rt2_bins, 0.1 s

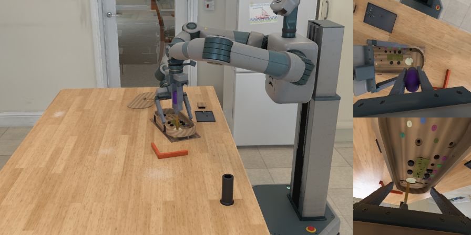R 581 76 828, -24 67 -70, -94 -34 0, 128. L 581 118 905, -2 -1 -100, -50 87 0, 34. Base. Camera 646 1947 1562, -3 -93 -36, -100 4 -1

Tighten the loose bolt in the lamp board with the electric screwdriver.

0 128 128 128 128 128 128 0 128 128 128 128 128 128 206 128 128 128
